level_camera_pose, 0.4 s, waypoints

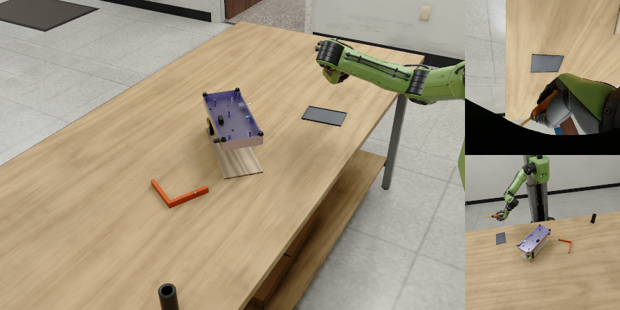R 363 712 1474, 70 12 71, -42 87 27, 20, tips 15 30 124, 23 62 125, 6 67 125, -10 43 56. Base. Camera 937, -2 58 81, 100 4 0
R591678618570512571458587527020t500500500i500500500m500500500r500500500 B500500500

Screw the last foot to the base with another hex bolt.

R584678615563517576452586520005t501528489i498489496m500482492 B500500486
